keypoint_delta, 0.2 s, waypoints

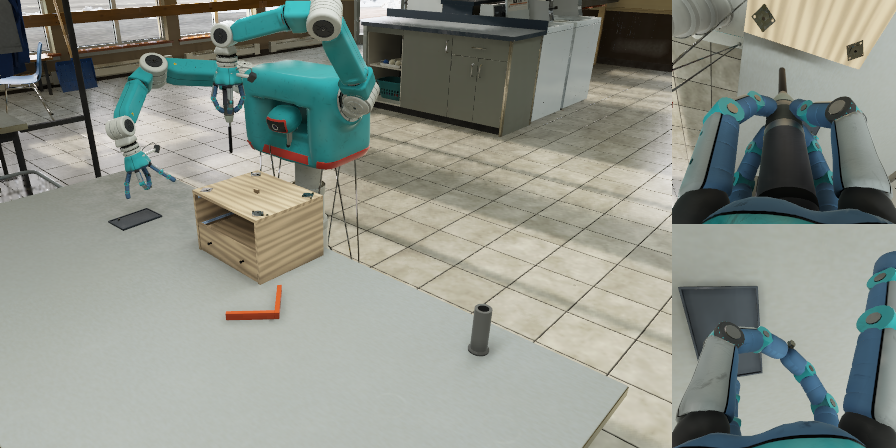R -617 710 1774, 31 95 -4, 9 -7 -99, 0, tips 0 -6 110, 85 0 117, 0 6 110, -75 0 122. L -318 425 1694, -4 100 2, 29 3 -96, 22, tips 0 15 122, 17 0 122, 0 -20 122, -19 0 122. Base. Camera 1588, 0 43 90, 100 0 0

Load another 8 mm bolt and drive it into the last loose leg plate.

R502502506532487488528486488t500503498i500500500m500494496r500500500 L467504502485500518504500491t499477484i464501471m497534475r537501471 B500500500
